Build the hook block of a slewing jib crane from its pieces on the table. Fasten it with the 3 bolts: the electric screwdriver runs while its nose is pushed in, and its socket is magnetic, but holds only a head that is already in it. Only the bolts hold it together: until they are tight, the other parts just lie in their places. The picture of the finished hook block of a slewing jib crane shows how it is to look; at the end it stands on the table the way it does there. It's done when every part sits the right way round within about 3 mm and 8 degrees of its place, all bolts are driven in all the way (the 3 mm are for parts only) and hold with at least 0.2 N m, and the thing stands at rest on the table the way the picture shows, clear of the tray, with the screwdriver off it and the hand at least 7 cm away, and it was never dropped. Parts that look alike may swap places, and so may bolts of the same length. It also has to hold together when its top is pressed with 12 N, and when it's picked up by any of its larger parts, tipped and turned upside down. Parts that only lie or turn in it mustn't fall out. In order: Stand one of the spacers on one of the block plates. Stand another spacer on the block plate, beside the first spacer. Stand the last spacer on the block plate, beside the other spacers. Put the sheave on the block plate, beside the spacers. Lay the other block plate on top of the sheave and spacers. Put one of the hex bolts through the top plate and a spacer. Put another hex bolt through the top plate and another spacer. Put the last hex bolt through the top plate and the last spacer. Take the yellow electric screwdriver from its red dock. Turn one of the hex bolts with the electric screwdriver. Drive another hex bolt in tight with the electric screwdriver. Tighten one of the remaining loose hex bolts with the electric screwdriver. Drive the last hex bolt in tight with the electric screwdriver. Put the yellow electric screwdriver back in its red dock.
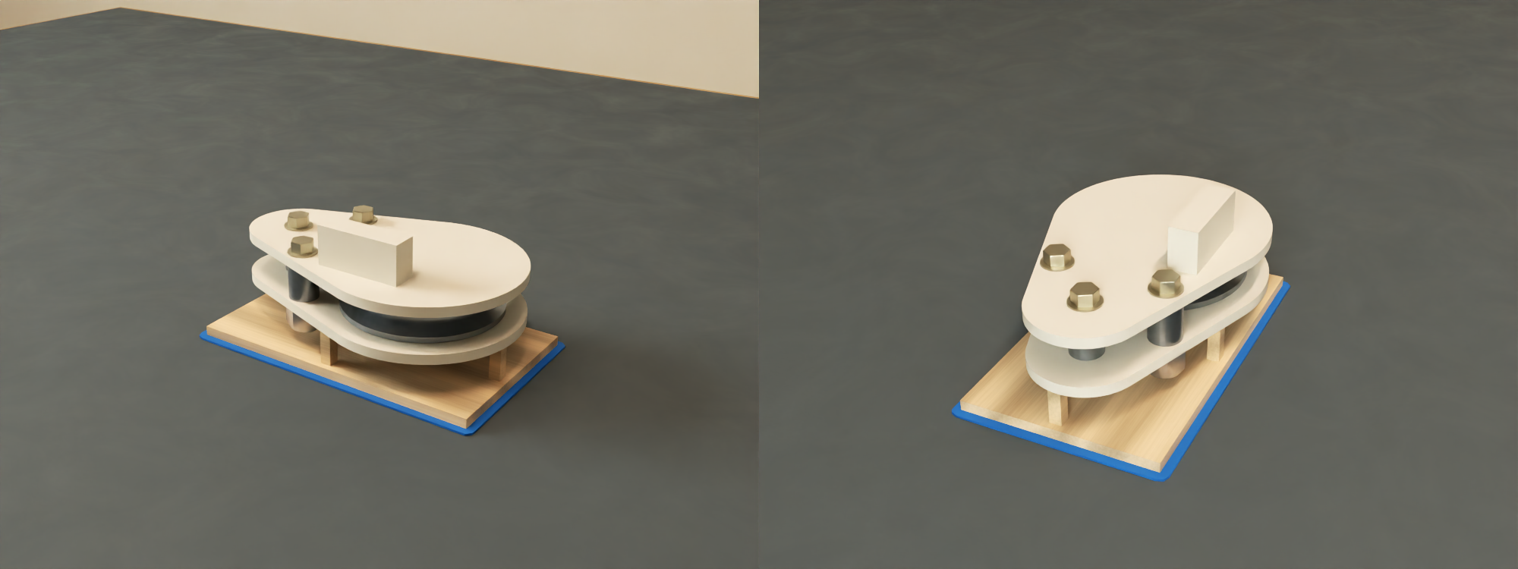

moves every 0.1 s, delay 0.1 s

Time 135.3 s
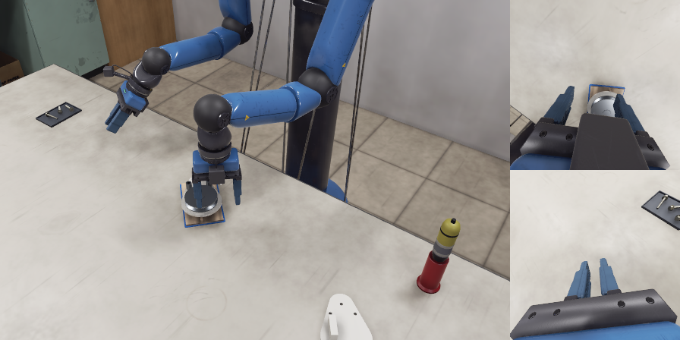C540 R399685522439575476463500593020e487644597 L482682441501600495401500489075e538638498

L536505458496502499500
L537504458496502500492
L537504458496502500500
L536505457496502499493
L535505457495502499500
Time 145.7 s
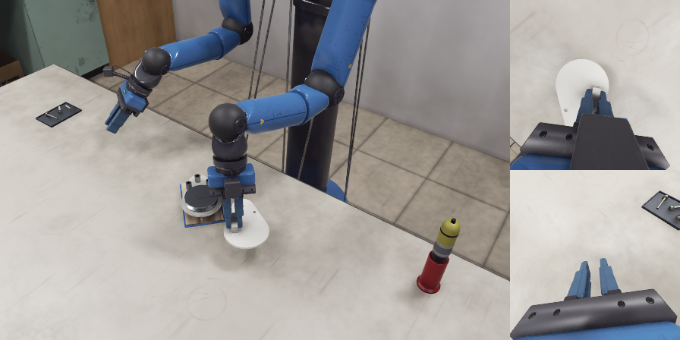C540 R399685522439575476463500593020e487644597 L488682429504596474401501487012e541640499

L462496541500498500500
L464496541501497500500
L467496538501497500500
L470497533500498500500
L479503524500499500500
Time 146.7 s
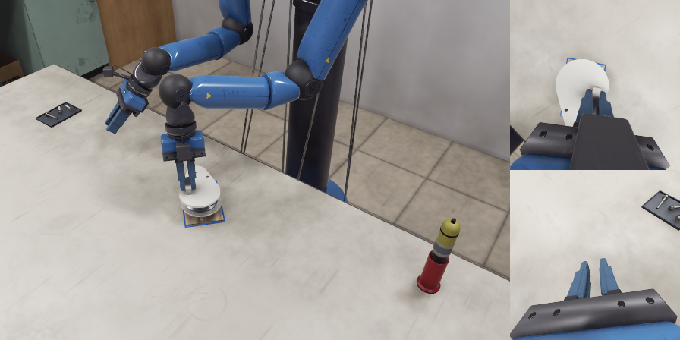C540 R399685522439575476463500593020e487644597 L461683458505597475402500481012e530637506

hold
hold
hold
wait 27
L501500501
L502503502
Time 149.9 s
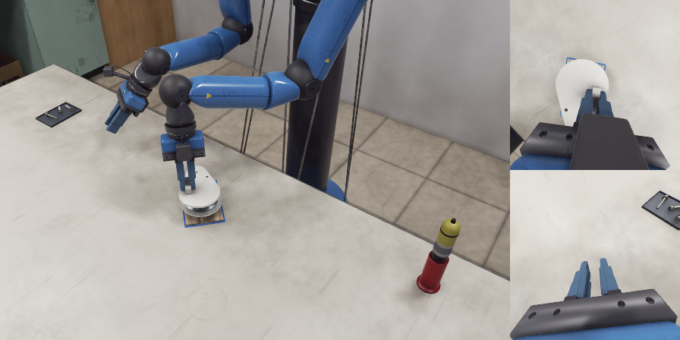C540 R399685522439575476463500593020e487644597 L461683458505597475402500481012e530637506

L502505502
L502504501
L501502501
hold
hold
hold
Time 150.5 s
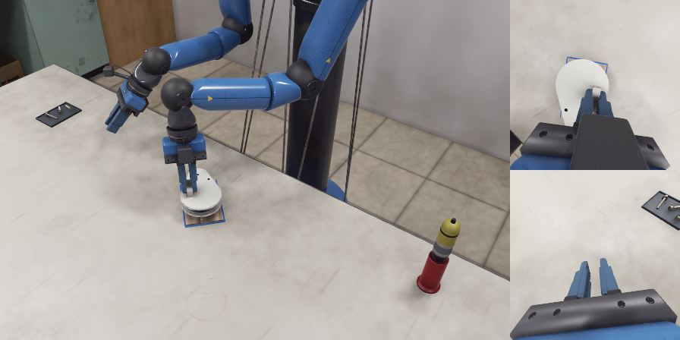C540 R399685522439575476463500593020e487644597 L462686458506597474402501481012e531638507

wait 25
L500501500500499500515
L500501500500499500509
hold
hold
hold
hold
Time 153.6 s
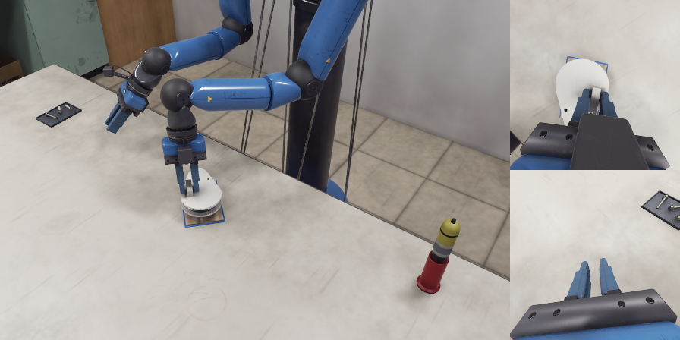C540 R399685522439575476463500593020e487644597 L462686458506597475402501480021e531638507

hold
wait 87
R495500502500501499500 L501495501
R487501507501504497500 L501486501
R479502512502508494500 L505478500
R473502515503510492500 L512474498
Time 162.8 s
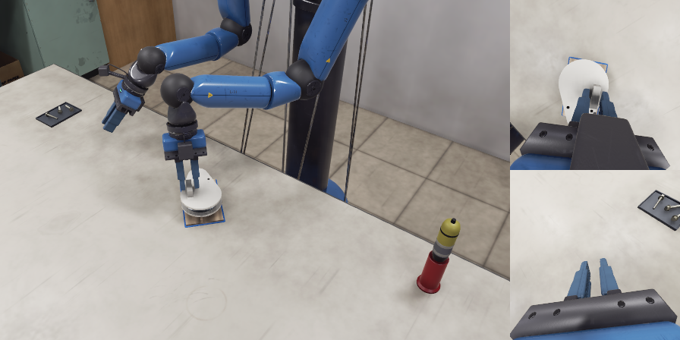C540 R395686524440577479467500594020e486645595 L462682459506597474402500480021e531638507

R468503519503512491500 L523479495
R465503522502514490500 L536491491
R464503523502514489503 L544500489
R463503523502514489500 L546503489
R463503522501514489500 L544504490
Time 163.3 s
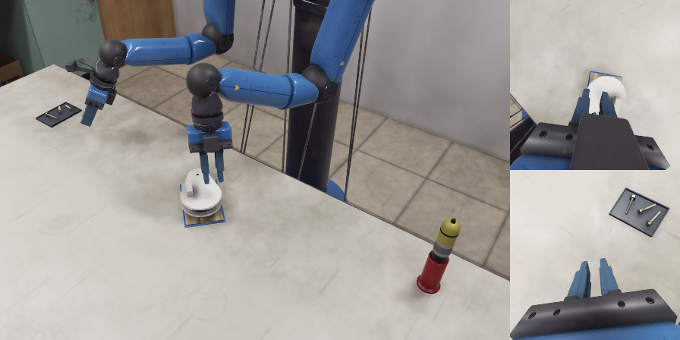C540 R376688535453588495490500600020e473645583 L479676455505597475402500480021e540641508

R464502521500514489496 L541504491
R465502521500514489495 L536503492
R466503521499514489500 L529502493
R466503522498514489504 L519501495
R466502521498514489500 L508500498
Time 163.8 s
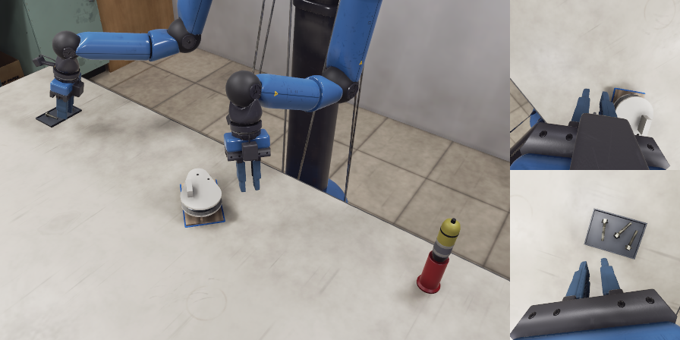C540 R357690547473596504517500598023e449640574 L499677450505597475402500480021e554645514

R467501520498514490500
R468501517497512491500 L500500500
R474500514497510493500
R481499511498507495500
R489499507499504497500
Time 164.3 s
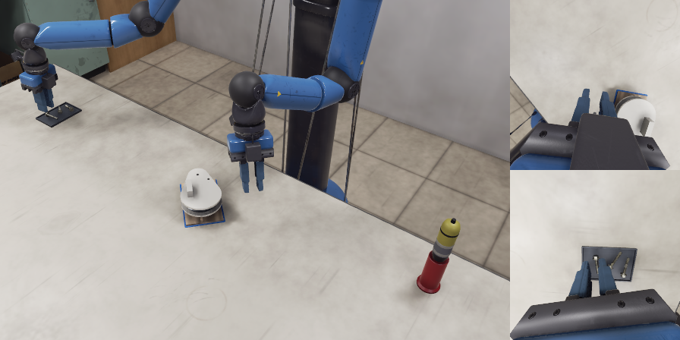C540 R340690556491600504539500592017e425627573 L500677450506597475402501480021e555645514

R495499503
hold
hold
hold
hold
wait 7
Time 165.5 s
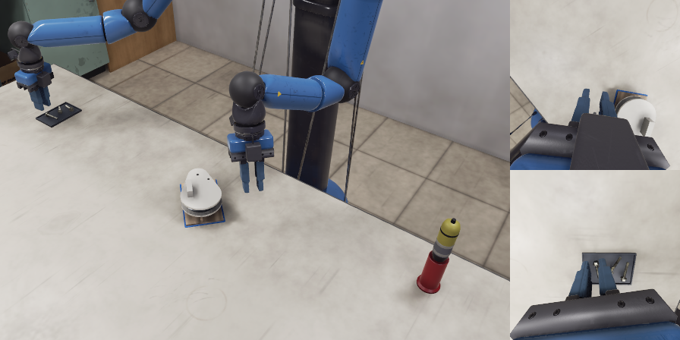C540 R338690557493600504541500591017e420624573 L500677450506597475402501480021e555645514

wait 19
R500501500
R500507501500502500500
R499512501500503500500
R500514501
R500512500
R500510500
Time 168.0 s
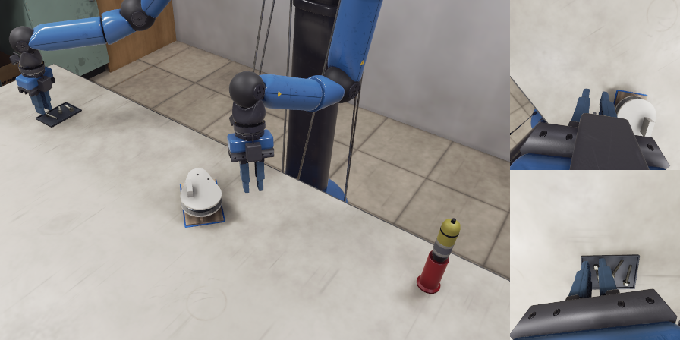C540 R338695557493600504543499590017e419623573 L500677450506597475402501480021e555645514

R500507500
hold
R500501500
R500500500500500500482
hold
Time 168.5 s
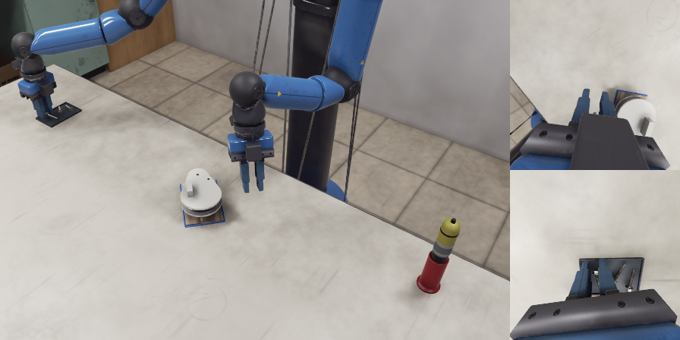C540 R338698557493600504544499590017e418622573 L500677450506597475402501480021e555645514

hold
hold
R500500500
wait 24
R500497500
R500487500
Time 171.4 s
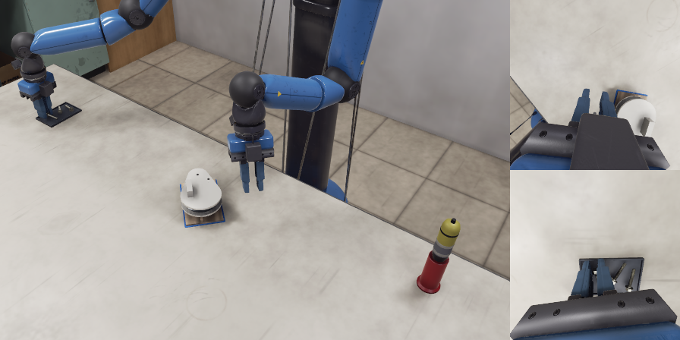C540 R338698557493600504544499590013e418622573 L500677450506597475402501480021e555645514

R501478499499501500500
R507473496497505500500
R513475491494509499500
R518484487491512499500
R520494485490514499500
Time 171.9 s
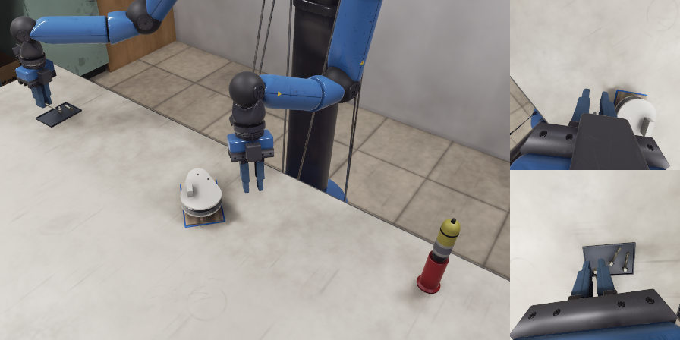C540 R342686555493600498552505585013e423626574 L500677450506597475402501480021e555645514

R520499484490515500500
R520499484489515500500
R521498485489516500500
R520498485490516499500
R520498484491516499500
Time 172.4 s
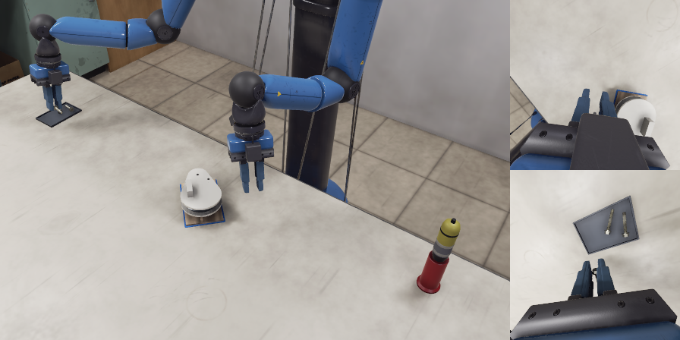C540 R353685546490598481574520564013e435634576 L500677450506597475402501480021e555645514

R521498483491516498500
R521497484491516496500
R521497485491516495500
R521497485491515494500
R521498484491514493500
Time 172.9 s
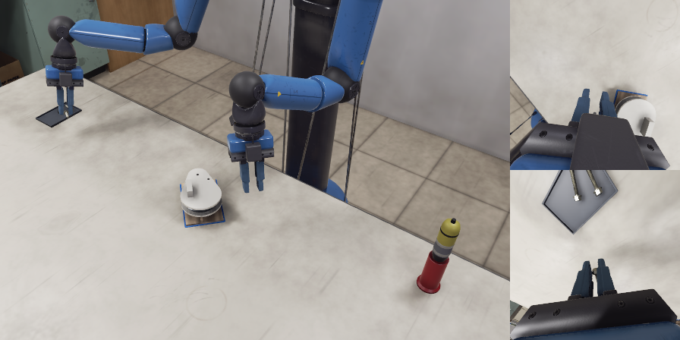C540 R364684537489594468591523535013e446639578 L500677450506597475402501480021e555645514

R522498485491514492500
R523498485491514492500
R523498484491513491500
R522498483491513490500
R522498483491513490500
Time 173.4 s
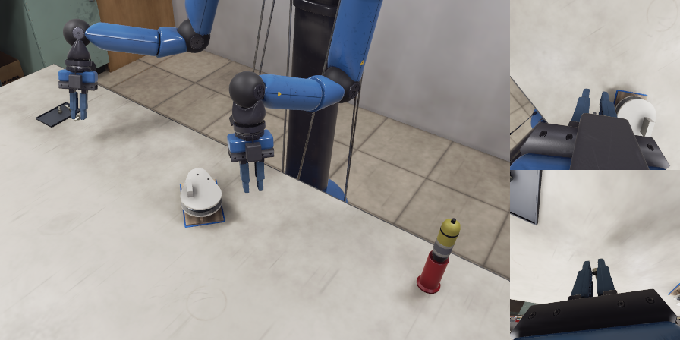C540 R377683529493589456599511506013e455642579 L500677450506597475402501480021e555645514

R523498483491512490500
R523497483492512488500
R522497484493512487500
R522497485493511487500
R522497485493510486500
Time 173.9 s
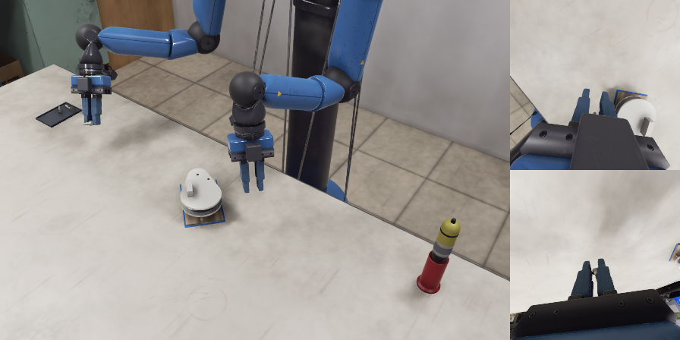C540 R389682520500583444598488482013e463644581 L500677450506597475402501480021e555645514

R523497485494510486500
R524498486494510485500
R524498485495509485500
R524498485496508484500
R524497485497508484500
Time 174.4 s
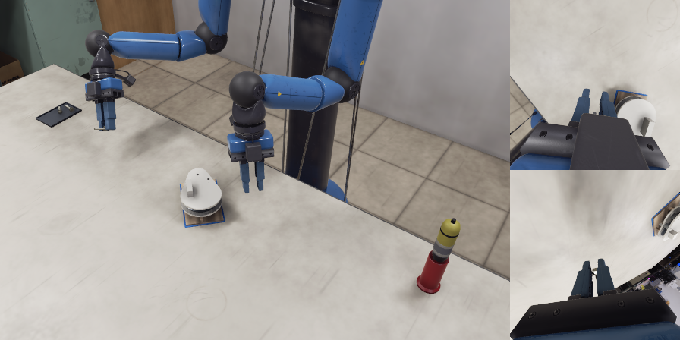C540 R402680511510576435586460467013e468645582 L500677450506597475402501480021e555645514

R523497486499508483500
R523497486500507483500
R523497486501506482500
R523497487500506482500
R521497488500507483500
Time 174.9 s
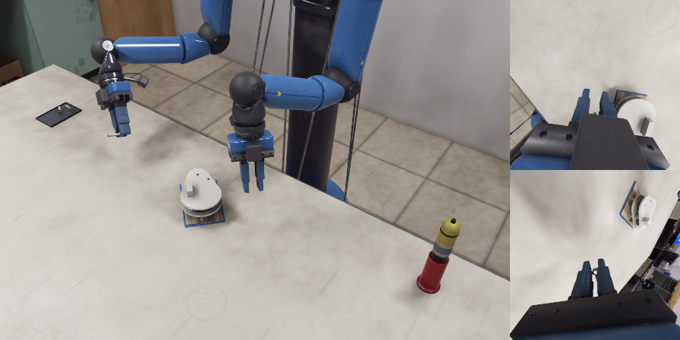C540 R415679504525570433563436456013e470645582 L500677450506597475402501480021e555645514

R521497488500508483500
R520497488501509484500
R518498488502510485500
R517498488504510486500
R517498489506510486500
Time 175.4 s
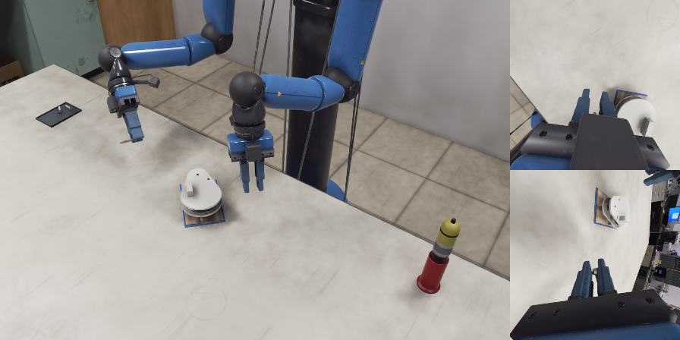C540 R426678497533563429532422446013e472645583 L500677450506597475402501480021e555645514

R517499491509509487500
R515500493511507487500
R514499493511506487500
R515498493511505486500
R515498493509503485500
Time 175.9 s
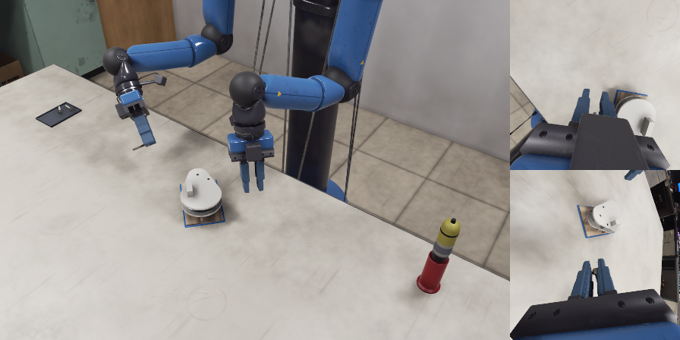C540 R434677492539566436504430429013e472645582 L500677450506597475402501480021e555645514

R516498492506502483500
R517497491503502482500
R517495490499502482500
R517495490495503483500
R516494489492503484500
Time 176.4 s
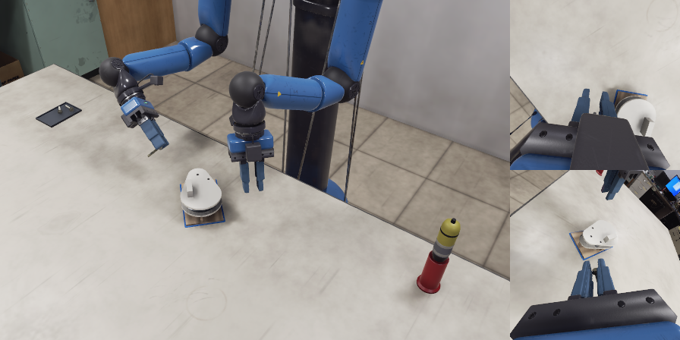C540 R443675487557555438479437425013e469645578 L500677450506597475402501480021e555645514

R517494488492504484500
R519495487495504483500
R521496487498503482500
R521496488502502482500
R520497489505502482500
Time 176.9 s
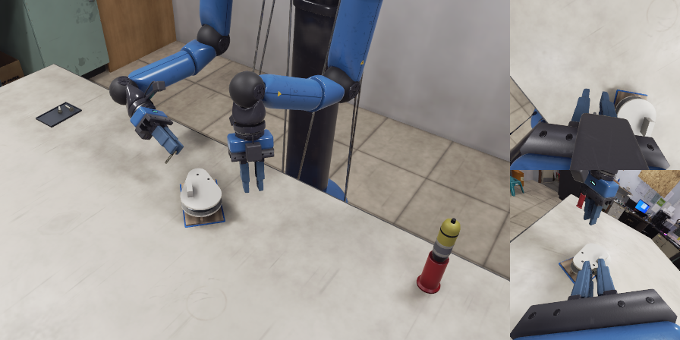C540 R454673480566529431455442432013e470645579 L500677450506597475402501480021e555645514

R518497489507501483500
R518497490508499484500
R517496491508498484500
R517497490508498484500
R517497490509498484500
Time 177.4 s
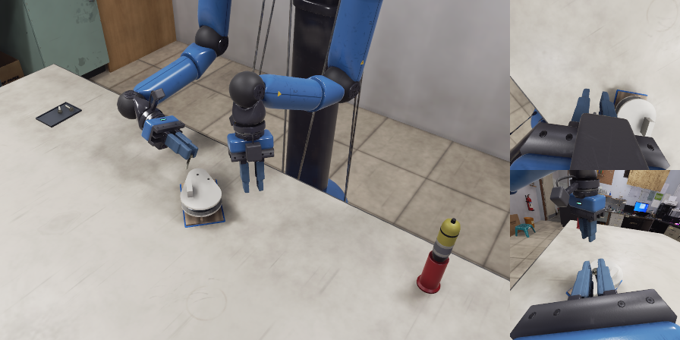C540 R464671475574517435441469425013e469644575 L500677450506597475402501480021e555645514

R517497491509498484500
R515497492507497485500
R513499493506497487500
R509505494505498491500
R505510497503499495500
